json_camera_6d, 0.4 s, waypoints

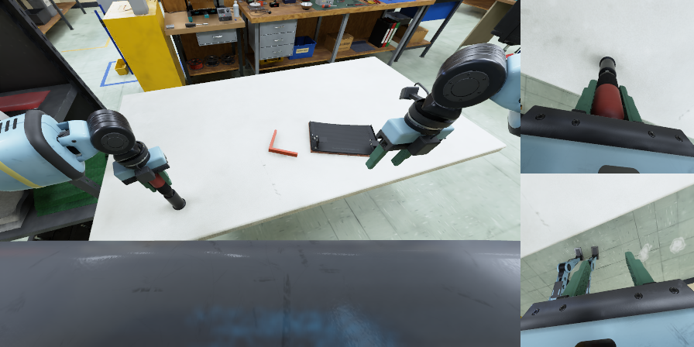R 310 -29 434, 0 56 83, 99 -12 8, 60. L -304 33 529, 1 57 82, 86 -42 28, 36. Base. Head 0 56. Camera 1366, 0 -56 -83
{"right": {"position": [0.310, -0.029, 0.434], "rotation": [-0.146, -0.822, 0.551, 0.989, -0.120, 0.084], "gripper": 0.060}, "left": {"position": [-0.304, 0.033, 0.529], "rotation": [-0.504, -0.708, 0.495, 0.864, -0.418, 0.280], "gripper": 0.036}, "base": [0.000, 0.000, 0.000], "head": [-0.002, 0.978]}

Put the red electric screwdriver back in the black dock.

{"right": {"position": [0.310, -0.029, 0.434], "rotation": [-0.146, -0.822, 0.551, 0.989, -0.119, 0.084], "gripper": 0.060}, "left": {"position": [-0.304, 0.035, 0.533], "rotation": [-0.503, -0.709, 0.494, 0.865, -0.417, 0.280], "gripper": 0.000}, "base": [0.000, 0.000, 0.000], "head": [-0.001, 0.978]}
